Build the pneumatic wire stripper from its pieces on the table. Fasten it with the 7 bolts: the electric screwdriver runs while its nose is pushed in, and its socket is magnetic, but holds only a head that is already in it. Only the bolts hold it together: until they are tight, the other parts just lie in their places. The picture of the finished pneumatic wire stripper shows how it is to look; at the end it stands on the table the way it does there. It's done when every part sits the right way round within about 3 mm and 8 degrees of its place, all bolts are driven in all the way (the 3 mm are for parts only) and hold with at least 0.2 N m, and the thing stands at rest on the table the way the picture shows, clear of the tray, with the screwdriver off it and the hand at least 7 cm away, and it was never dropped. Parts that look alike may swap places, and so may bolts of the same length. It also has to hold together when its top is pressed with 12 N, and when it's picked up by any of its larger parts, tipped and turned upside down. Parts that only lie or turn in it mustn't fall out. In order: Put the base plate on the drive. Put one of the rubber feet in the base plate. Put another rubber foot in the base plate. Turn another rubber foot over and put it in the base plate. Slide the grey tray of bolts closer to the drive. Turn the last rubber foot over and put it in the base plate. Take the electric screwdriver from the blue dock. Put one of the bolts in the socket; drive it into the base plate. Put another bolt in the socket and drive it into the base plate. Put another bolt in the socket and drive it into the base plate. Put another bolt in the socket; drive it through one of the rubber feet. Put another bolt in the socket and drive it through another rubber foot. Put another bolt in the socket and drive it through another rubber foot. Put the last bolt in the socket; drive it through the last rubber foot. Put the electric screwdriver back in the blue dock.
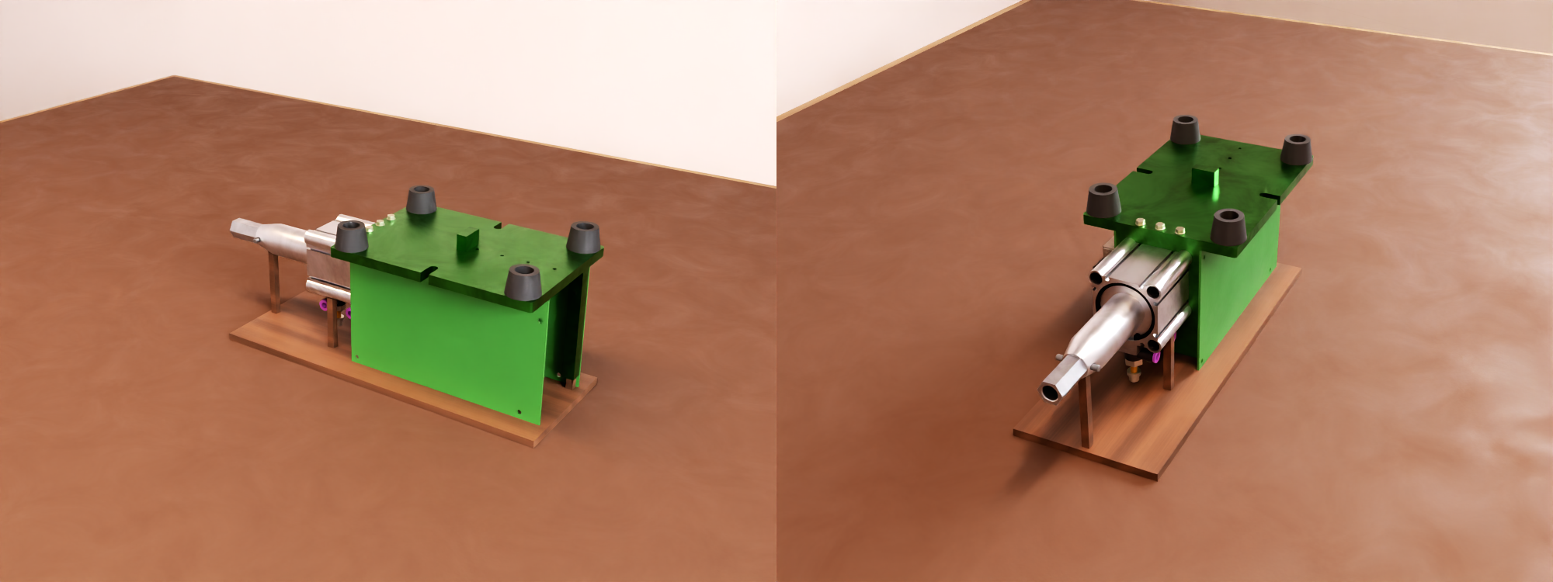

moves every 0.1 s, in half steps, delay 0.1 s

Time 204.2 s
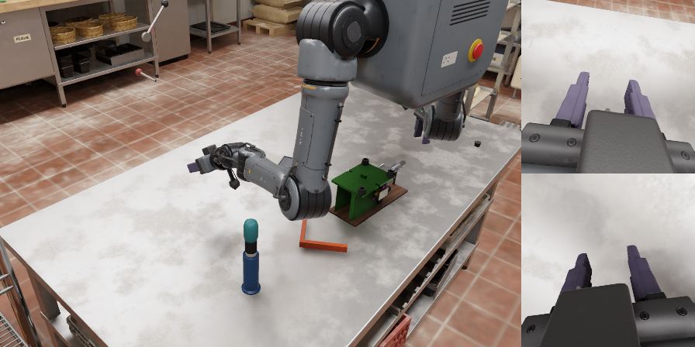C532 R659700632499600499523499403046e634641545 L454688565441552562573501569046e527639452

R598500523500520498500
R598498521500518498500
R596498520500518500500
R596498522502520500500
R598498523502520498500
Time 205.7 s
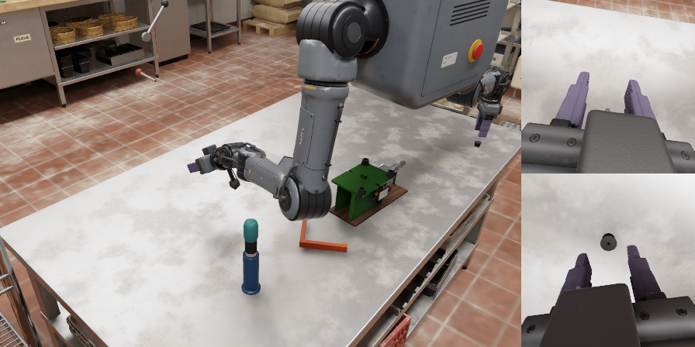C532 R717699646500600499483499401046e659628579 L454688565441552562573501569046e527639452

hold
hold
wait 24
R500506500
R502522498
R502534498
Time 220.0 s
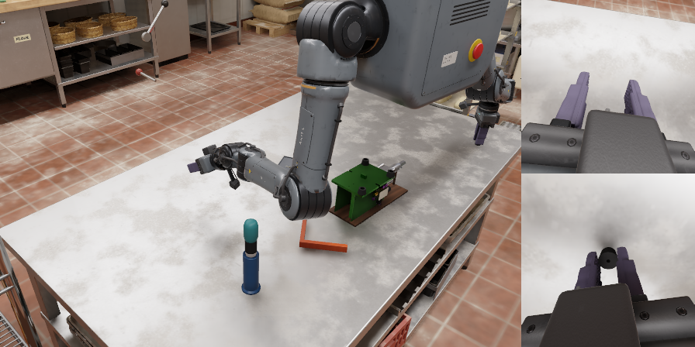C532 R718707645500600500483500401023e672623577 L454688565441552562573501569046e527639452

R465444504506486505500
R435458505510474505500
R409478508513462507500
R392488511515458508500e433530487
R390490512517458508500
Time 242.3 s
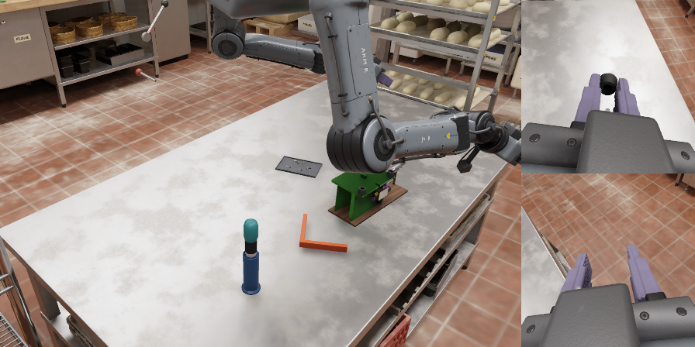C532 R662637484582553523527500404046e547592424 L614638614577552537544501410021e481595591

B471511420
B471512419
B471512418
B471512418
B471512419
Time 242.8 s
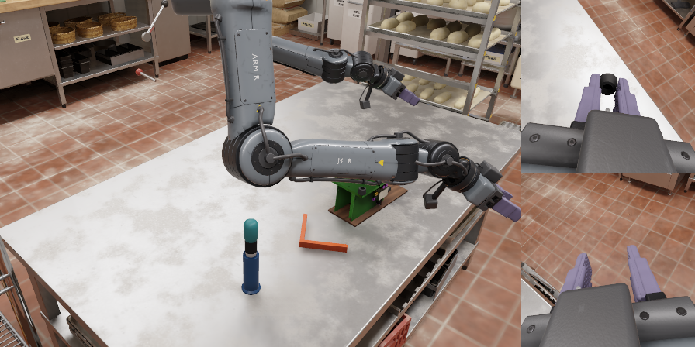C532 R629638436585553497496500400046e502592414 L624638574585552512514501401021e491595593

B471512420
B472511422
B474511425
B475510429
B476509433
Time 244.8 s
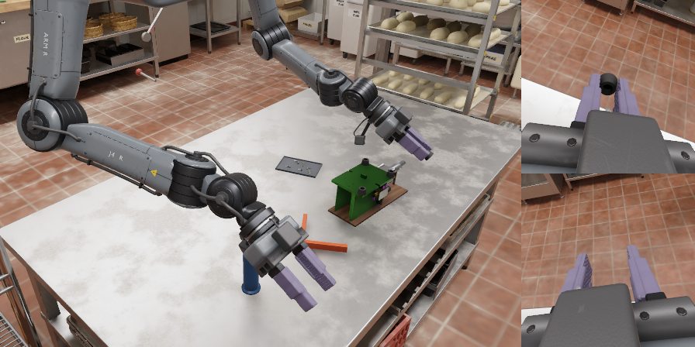C532 R528638380566553446437500423046e409592441 L607638494575552459451501413021e512595589

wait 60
R499502506502500502516 L498504504500498504500
R494506519507502507500 L488514515499496514500
R490510541513502511500 L475526527499490524500
R483516567520502518500 L461540542500484536500
R475520584526504523500 L448552553501480546500
R470522595527506525500 L443556564503476551500
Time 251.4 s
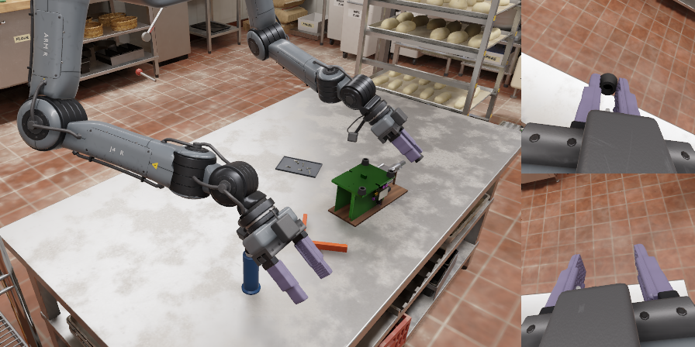C532 R525640391558566452435502424062e407593446 L600645501565568465461490408021e505596590

R467524601529506527500 L438558570503474551500
R465524601529506529500 L434556569505472549500
R463522599527506529500 L432552567507472545500
R461520598525506527500 L431550563509472543500
R459520598525506527500 L431550563512472541500
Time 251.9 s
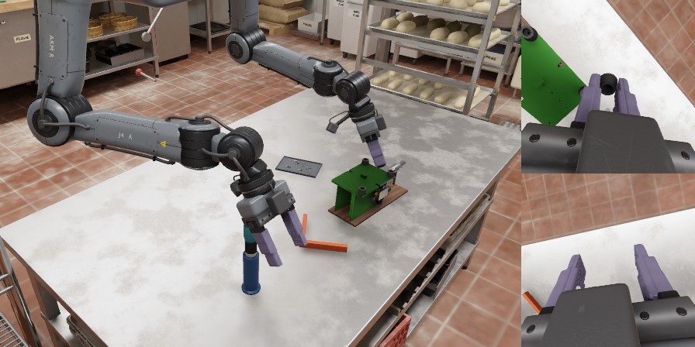C532 R516646416538587468431504428062e407596455 L584659518538590480489483402021e492598586

R458520596525508527500 L435548563514472538500
R458520596523508527500 L441542560514474534500
R458520594523506527500 L450534549513478530500
R459518586522506524500 L462526536510482521500
R466516575518506520500 L475518525508488515500
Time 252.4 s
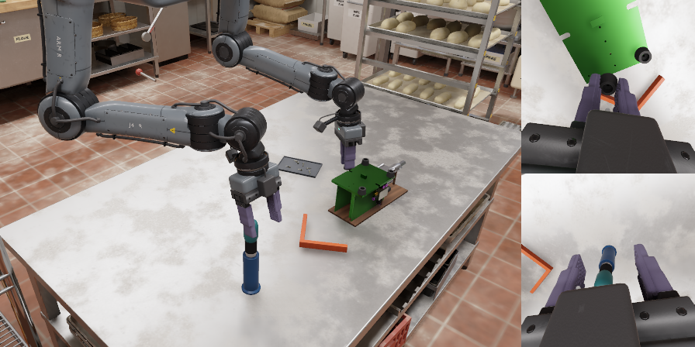C532 R503652444512599490425502434062e408597468 L566672536506600498520496402021e483598578

R475512560514504518500 L482512516505492509500
R486510541511502513500
R491506523505502507500
R495504512
L500502500
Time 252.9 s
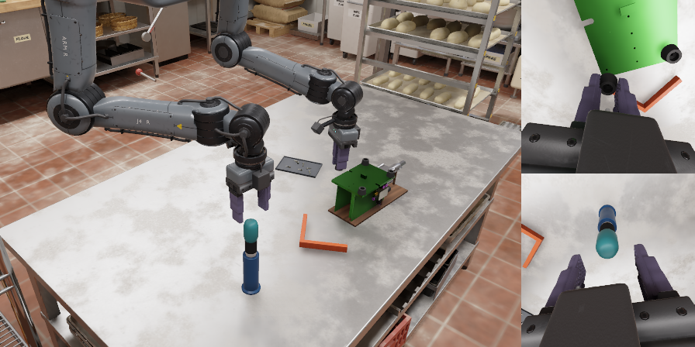C532 R498654456500600499423500436062e409597471 L563674539501600501525501403021e483598578

hold
hold
hold
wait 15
L498510500
L496522502
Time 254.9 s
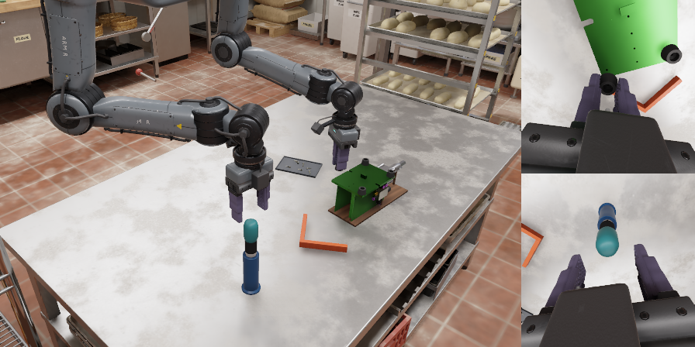C532 R498654457500600499423499436062e409597471 L563674539501600501525500403021e483598578

L496530502
L498532500
L498528500500500500500
L498520500
L498512502
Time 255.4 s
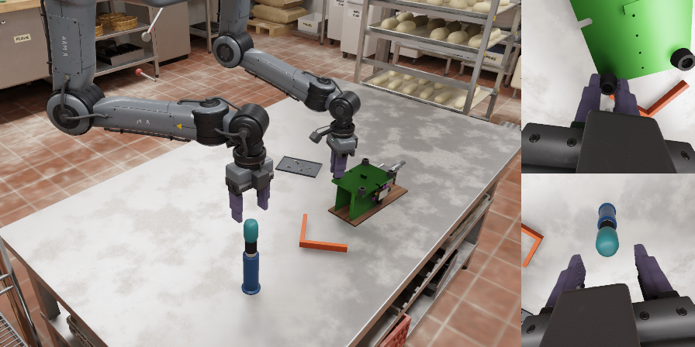C532 R498654457500600499423499436062e409597471 L562682539501600501525501403021e485598578

L500506500500500500515
L500504500
hold
hold
hold
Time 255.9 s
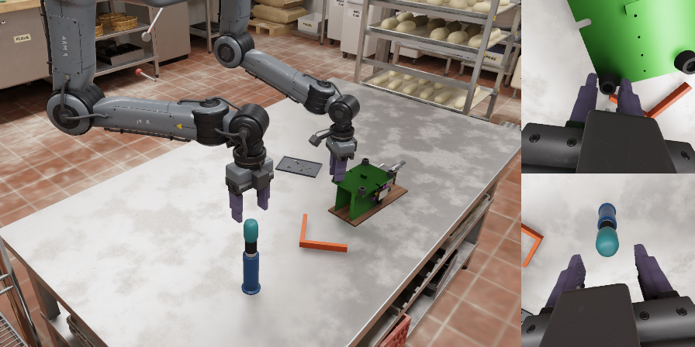C532 R498654457500600499423499436062e409597471 L562684539501600501525501403035e485598578

hold
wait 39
R500504500 L500494500
R500518500 L500482502
R500534498 L498470502
R500546498 L498460500
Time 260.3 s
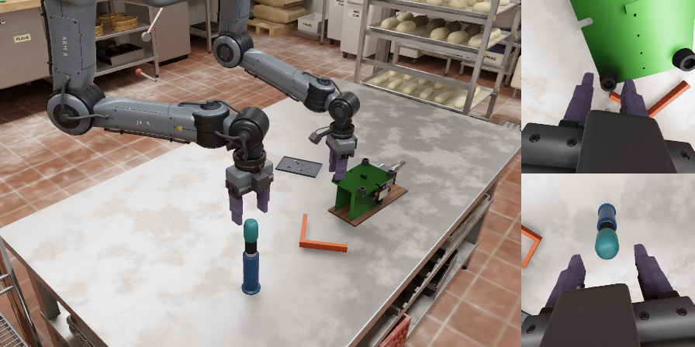C532 R498657457500600499423499436062e409597472 L561681539501600501525501403036e484598578

R500554500 L500458498
R500556500 L502468500
R500556500500500500500 L500480500
R500554500
R500546500 L500498500
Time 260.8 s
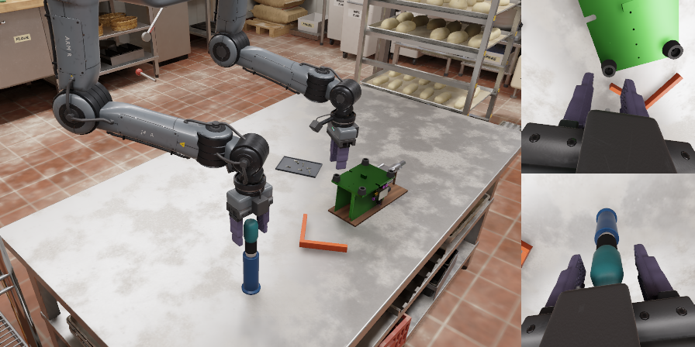C532 R498672457499600499423499436062e411598473 L561673539501600501525501403036e482598579

R502534500 L500500500
R502520498
R500508498
hold
R500500502500500500460
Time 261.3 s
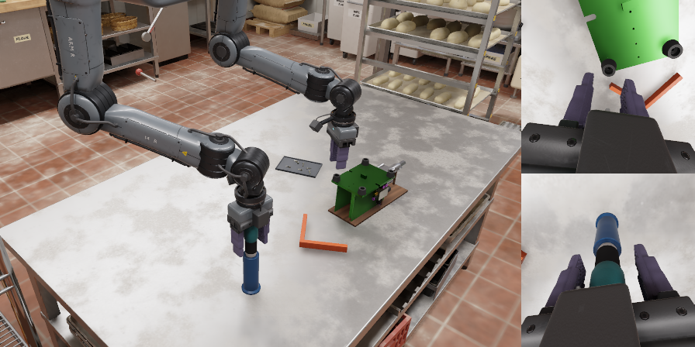C532 R498679456500600499423499436062e414598474 L561673539501600501525501403036e482598579

R500500500500500500460
R500500500500500500460
R500500500500500500460
R500500500500500500460
R498500500500500500490
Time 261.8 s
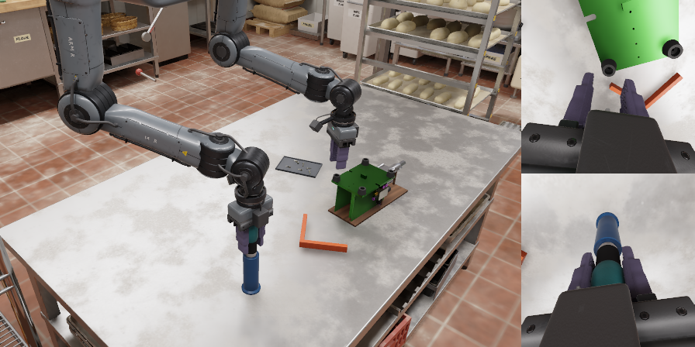C532 R498679457500600499423499436035e414598474 L561673539501600501525501403036e482598579

R498500500500500500490
R498500500500500500490
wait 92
R498500500500500502500
hold
hold
hold
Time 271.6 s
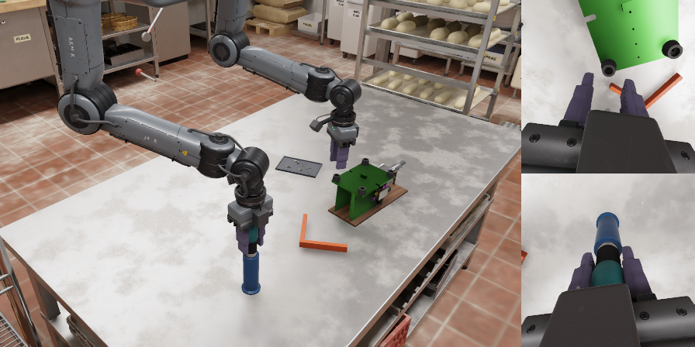C532 R498679457500600499423500436034e414598474 L561673539501600501525501403036e482598579

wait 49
R498490498
R498476498
R500454500
R504436500
R504428498
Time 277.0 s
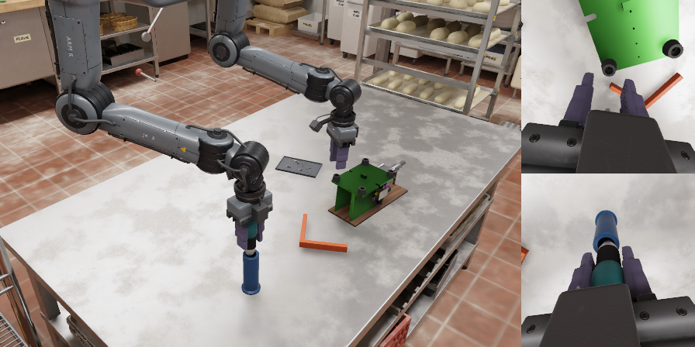C532 R498674457499600499423499436034e412598473 L561673539501600501525501403036e482598579

R502424496
R500420498
R500418498
R502430480
R507448454
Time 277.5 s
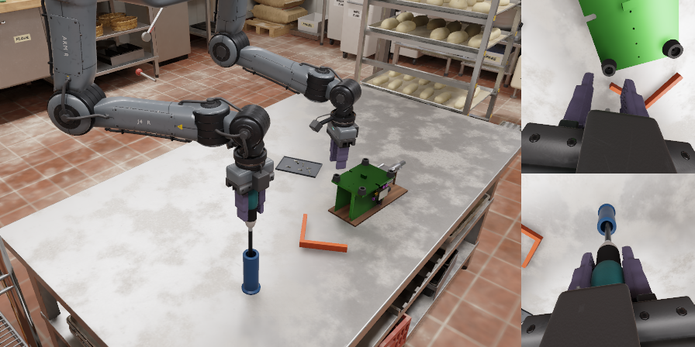C532 R498650456500600499423499436034e410597471 L561673539501600501525501403036e482598579

R509472433
R511490419
R509498418
R508498428
R506498448
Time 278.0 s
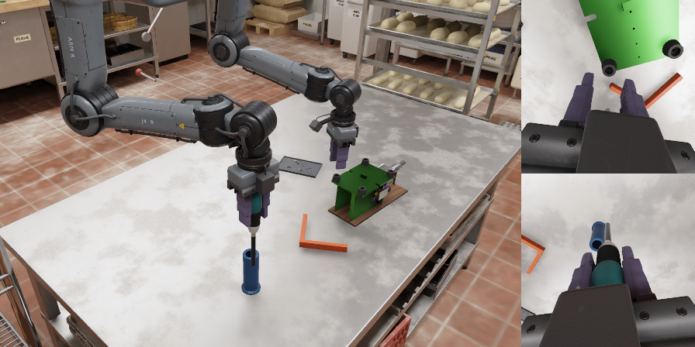C532 R501645436499600500423500436034e419598471 L561673539501600501525501403036e482598579

R506498464
R504498480
hold
hold
hold
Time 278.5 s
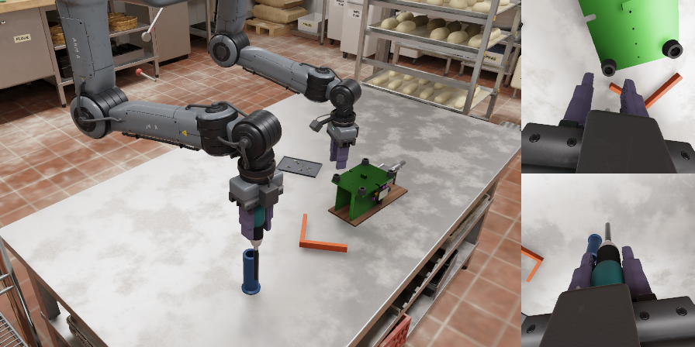C532 R502645430499600500423499436034e421599470 L561673539501600501525501403036e482598579

hold
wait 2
B501501504
B502504514
B503507527
B505510539
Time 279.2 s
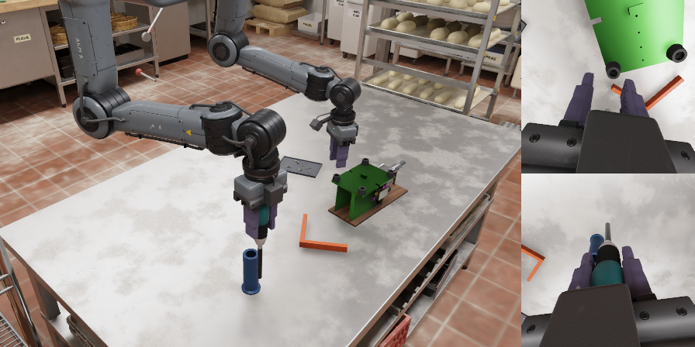C532 R507645433499600499426499433034e425599470 L562673544501600501529501404036e481598581

B507513550
B508515558
B508517566
B509519571
B509520573
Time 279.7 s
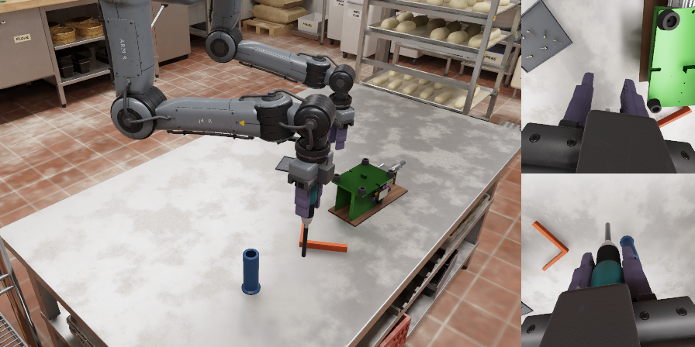C532 R532645451499600499441499419034e442599470 L563673571500600501548501412036e477598589

B509520574
B509519573
B509518569
R500498498 B508517563
B507515555
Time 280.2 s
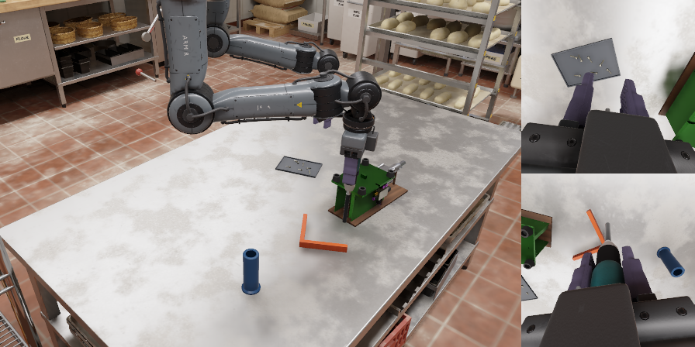C532 R560645483500600499465499406034e468599476 L557673607500600501570501428036e469598601

B506512546
B504509535
B503505523
B501502510
hold
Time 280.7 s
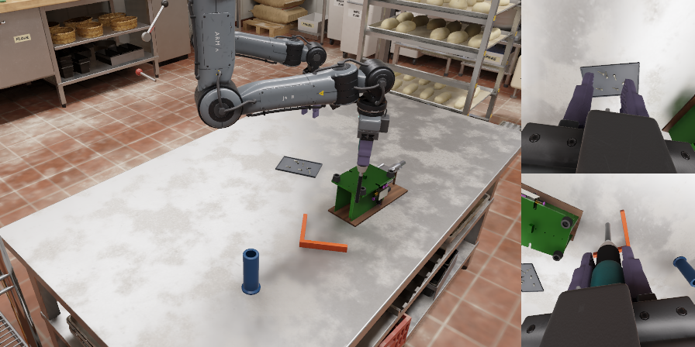C532 R570645501500600499479499402034e481599483 L549673624500600501579501439036e462598606

hold
hold
hold
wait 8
L500500498500500500540
L495508487500502500540
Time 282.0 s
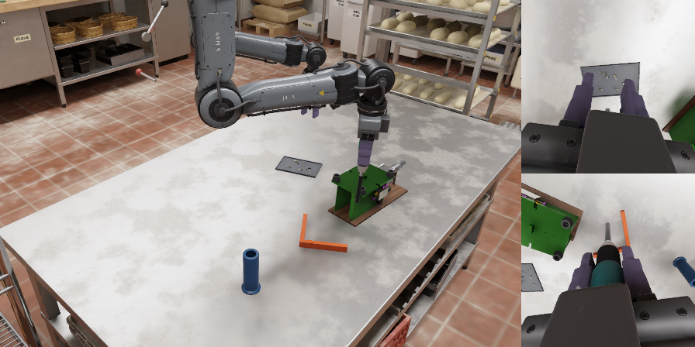C532 R569645501500600499479499402034e481599483 L549673624500600501579501439036e462598606

L487518474500506500540
L474530457500512500540
L468542442500516500540
L463548432500518500540
L461546429500518500530
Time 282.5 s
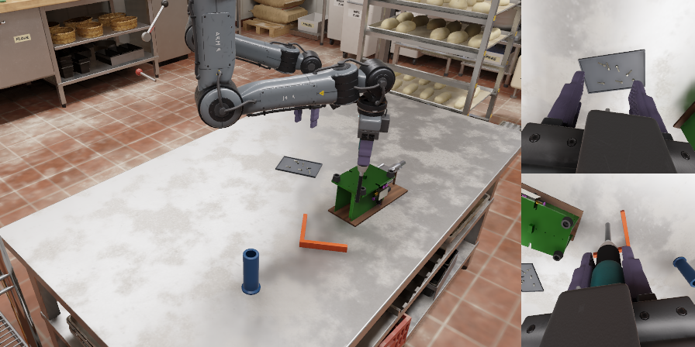C532 R569645501500600499479499402034e481599483 L543681613500600501573501431071e456596609

L464542438500516500500
L472534447498514500500
L480522462498510500500
L487514474500506500500
L493508487
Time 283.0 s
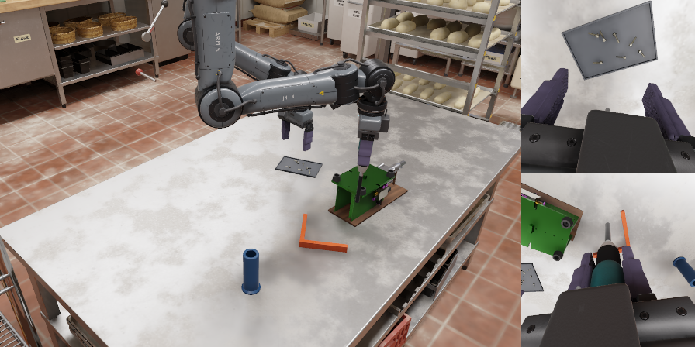C532 R569645501500600499479499402034e481599483 L535690598500600501563501423094e454596612

hold
hold
hold
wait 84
L500500498500496500460
L502502498500486500460
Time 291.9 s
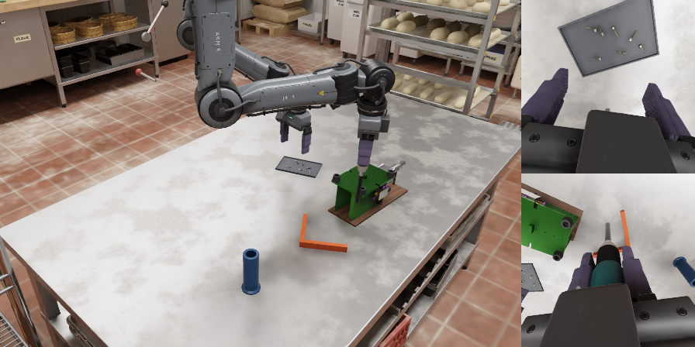C532 R569645501500600499479499402034e481599483 L535690597500600501563501422094e454596612

L502504500500470500460
L504506500500454500500
L504508500500444500500
L506508501500438500460
L506508501500432500460
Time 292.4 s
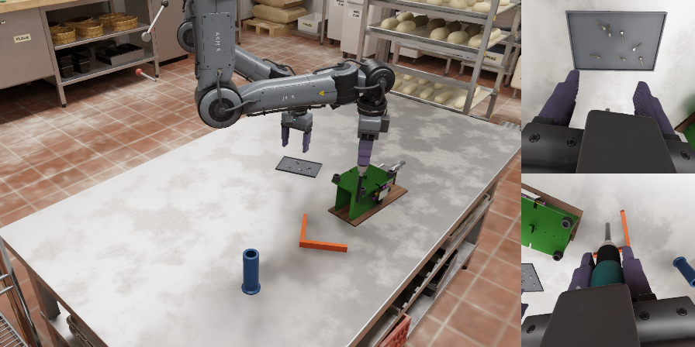C532 R569645501500600499479499402034e481599483 L536692598500600501588501452061e454596605

L506510501502432498460
L504510500502432500460
L504510500500432500460e516498462
L506508501500432500500e515498469
L506510503502434500500e514500485
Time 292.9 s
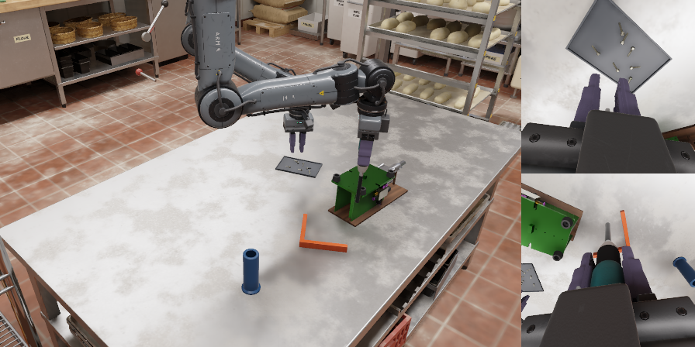C532 R569645501500600499479499402034e481599483 L537695598499600500599501517014e458596593

L506510501502434500500e510502497
L506508501500434500500e508502501
L506516501500444500500e510502501
L504530500500460498500e516502504
L502538500500476500500
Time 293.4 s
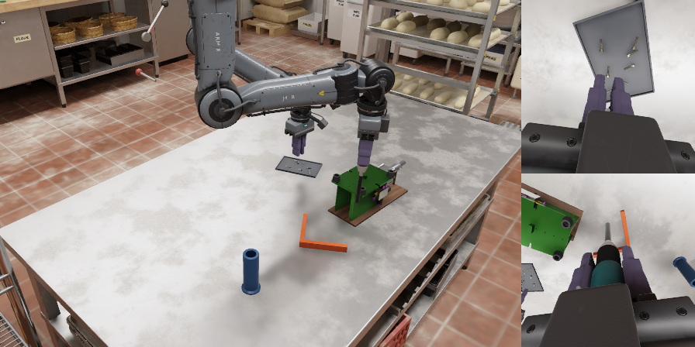C532 R569645501500600499479499402034e481599483 L539699599499600500573500568010e462596591

L500534502
L502522500
hold
L500500500500500498500
hold
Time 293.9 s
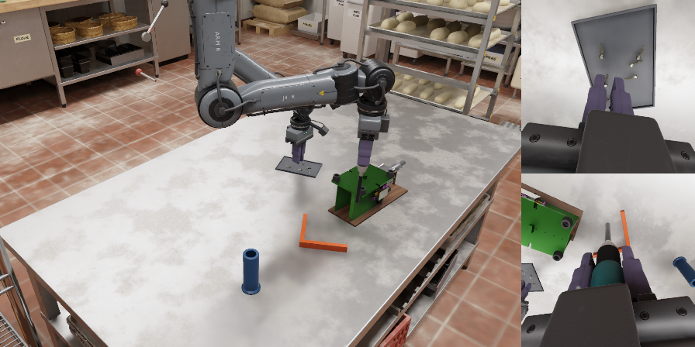C532 R569645501500600499479499402034e481598483 L539705599499600500568501573010e466596591

hold
hold
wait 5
L500510500
L500522498
L500528498
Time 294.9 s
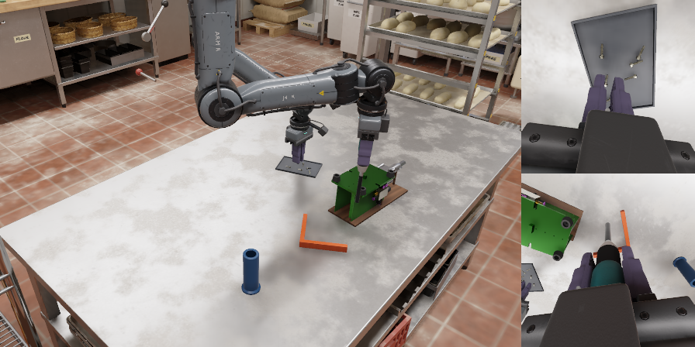C532 R569645501500600499479499402034e481598483 L539706599499600500568500573010e466596591

L500530498e519504508
L500524498
L500516500
L500510500
L500508500
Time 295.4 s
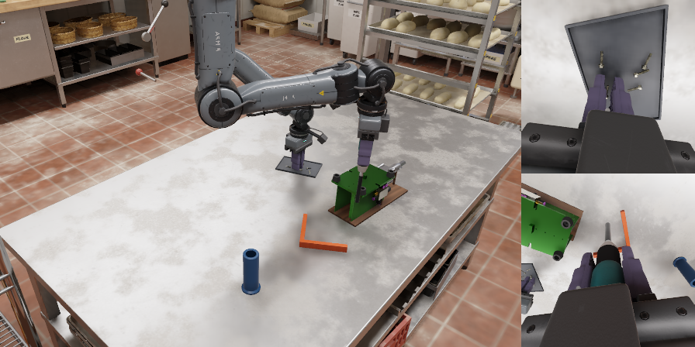C532 R569645501500600499479499402034e481599483 L539713599499600500568500573010e471597592

L500506500
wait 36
L500504500500500500490
hold
hold
hold
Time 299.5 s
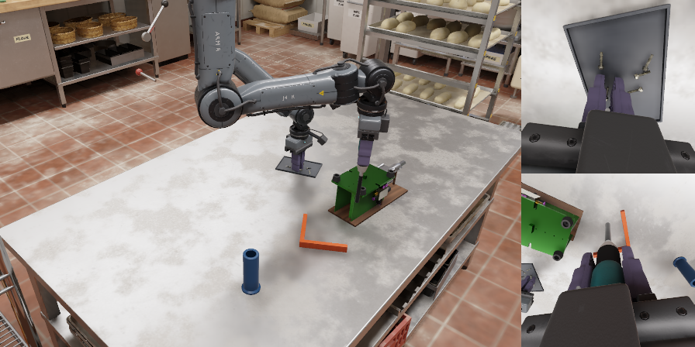C532 R569645501500600499479499402034e481599483 L539713599499600500568501573008e472597592

L500504500
hold
hold
R505498509501496494500 L498494498
R512498523503490486500 L498478498
